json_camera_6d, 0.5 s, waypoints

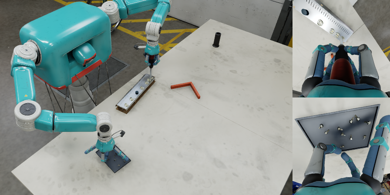R -182 275 1246, -3 80 60, -18 58 -79, 4, tips 0 -9 112, 96 0 109, 0 9 111, -96 0 109. L 29 -198 1536, -3 71 70, -78 -46 43, 22, tips 0 19 120, 18 0 120, 0 -17 119, -18 0 120. Base. Camera 1091, 0 -71 -70
{"right": {"position": [-0.182, 0.275, 1.246], "rotation": [0.982, 0.137, -0.128, -0.184, 0.584, -0.791], "gripper": 0.004, "thumb": [0.000, -0.009, 0.112], "index": [0.096, 0.000, 0.109], "middle": [0.000, 0.009, 0.111], "ring": [-0.096, 0.000, 0.109]}, "left": {"position": [0.029, -0.198, 1.536], "rotation": [-0.626, 0.533, -0.569, -0.779, -0.459, 0.427], "gripper": 0.022, "thumb": [0.000, 0.019, 0.120], "index": [0.018, 0.000, 0.120], "middle": [0.000, -0.017, 0.119], "ring": [-0.018, 0.000, 0.120]}, "base": [0.000, 0.000, 0.000]}

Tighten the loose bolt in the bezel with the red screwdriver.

{"right": {"position": [-0.183, 0.275, 1.247], "rotation": [0.982, 0.131, -0.133, -0.185, 0.585, -0.789], "gripper": 0.005, "thumb": [0.000, -0.009, 0.111], "index": [0.097, 0.000, 0.109], "middle": [0.000, 0.009, 0.112], "ring": [-0.096, 0.000, 0.109]}, "left": {"position": [0.029, -0.195, 1.540], "rotation": [-0.626, 0.532, -0.570, -0.779, -0.460, 0.426], "gripper": 0.008, "thumb": [0.000, 0.001, 0.110], "index": [-0.008, 0.002, 0.102], "middle": [0.002, 0.007, 0.103], "ring": [0.008, 0.002, 0.104]}, "base": [0.000, 0.000, 0.000]}
